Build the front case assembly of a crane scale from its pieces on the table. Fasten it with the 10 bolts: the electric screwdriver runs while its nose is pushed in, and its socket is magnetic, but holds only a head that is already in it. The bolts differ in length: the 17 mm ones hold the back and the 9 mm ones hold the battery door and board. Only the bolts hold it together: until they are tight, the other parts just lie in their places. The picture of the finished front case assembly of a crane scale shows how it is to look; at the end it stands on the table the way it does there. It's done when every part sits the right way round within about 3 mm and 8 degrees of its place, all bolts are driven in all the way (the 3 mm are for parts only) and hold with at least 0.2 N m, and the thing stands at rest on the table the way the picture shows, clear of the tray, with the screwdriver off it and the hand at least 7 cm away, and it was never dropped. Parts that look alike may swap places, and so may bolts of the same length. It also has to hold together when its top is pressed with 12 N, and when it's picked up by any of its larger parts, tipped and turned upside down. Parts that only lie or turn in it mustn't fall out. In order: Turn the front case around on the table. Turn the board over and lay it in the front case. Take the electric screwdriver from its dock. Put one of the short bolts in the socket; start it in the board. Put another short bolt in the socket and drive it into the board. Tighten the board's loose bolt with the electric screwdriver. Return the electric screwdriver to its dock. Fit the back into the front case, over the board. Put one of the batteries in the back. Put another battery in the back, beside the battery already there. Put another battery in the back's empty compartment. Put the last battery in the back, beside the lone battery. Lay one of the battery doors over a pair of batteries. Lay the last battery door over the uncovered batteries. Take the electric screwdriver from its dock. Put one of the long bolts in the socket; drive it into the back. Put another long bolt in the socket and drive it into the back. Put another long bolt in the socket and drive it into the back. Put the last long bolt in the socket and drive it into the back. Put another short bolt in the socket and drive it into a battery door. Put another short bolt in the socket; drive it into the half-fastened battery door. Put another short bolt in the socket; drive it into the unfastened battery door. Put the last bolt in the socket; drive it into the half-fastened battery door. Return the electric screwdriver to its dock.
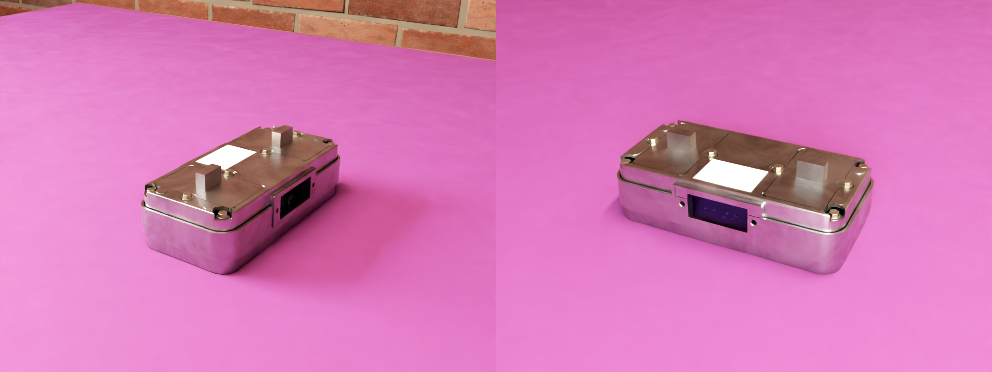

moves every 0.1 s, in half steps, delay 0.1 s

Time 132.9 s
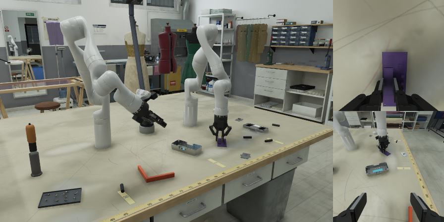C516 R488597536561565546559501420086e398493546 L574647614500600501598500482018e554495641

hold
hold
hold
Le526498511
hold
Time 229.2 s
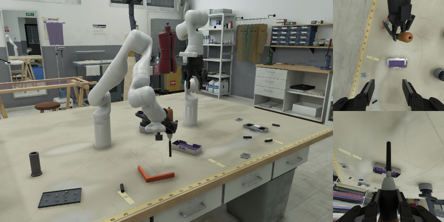C516 R504607553540562567410514541030e466507559 L530561566499600498421501561058e524493645

R585462549526522498500
R582460551526520498500
R574462548526520498500e513500518
R565464540524518497500
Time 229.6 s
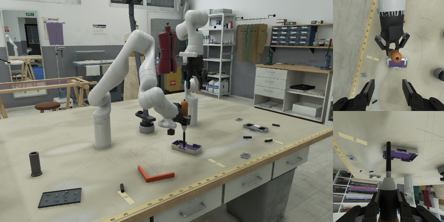C516 R522599564551549570418505556030e468507562 L530561566499600498421501561058e524493645

R548470529517514498500
R533480519513508497500
R518488509
R505496503503502499500
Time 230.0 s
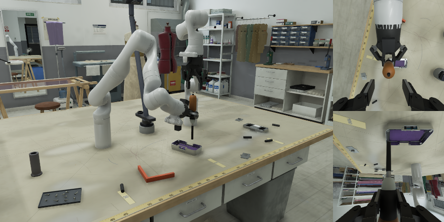C516 R530595568556542571421501562030e469507564 L530561566499600498421501561058e524493645

hold
hold
R500498500
hold
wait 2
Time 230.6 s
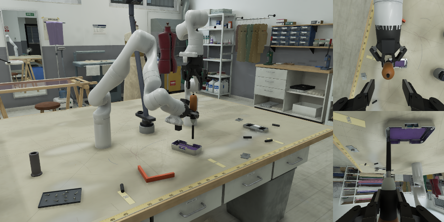C516 R530595568557541571422501562030e469507564 L530561566499600498421501561058e524493645

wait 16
L500504500
L499514497
L497526496
L497538496
L499544497
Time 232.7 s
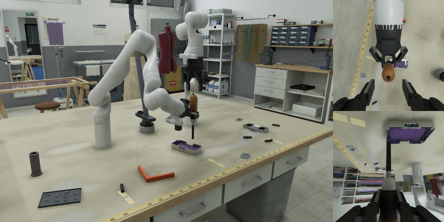C516 R530595568557541571422501562030e469507564 L530565566499600498421500561058e523493645

L498544499
L497544501e486502502
L500544500
L503542499
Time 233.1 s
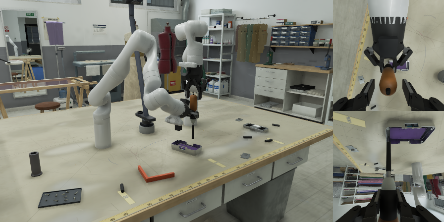C516 R530595568557541571422501562030e469507564 L529575566499600498421500561058e521493644

L500536500
L497528501
L497514501
L500504500
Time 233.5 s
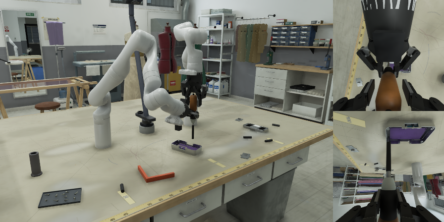C516 R530595568557541571422501562030e469507564 L529582566499600498421500561058e521494644

hold
hold
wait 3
L500500500500500500462
hold
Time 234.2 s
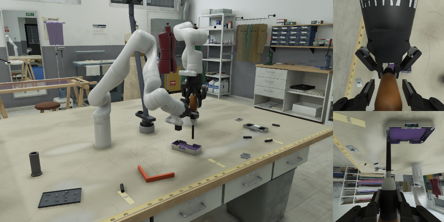C516 R530595568557541571422501562030e469507564 L529582566499600498421501561058e521494644

hold
hold
hold
hold
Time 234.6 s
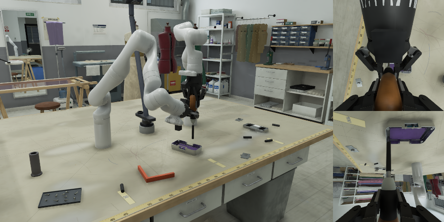C516 R530595568557541571422501562030e469507564 L529582566499600498421501561036e521494644

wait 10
R500500500500500500528
hold
hold
hold
hold
hold
hold
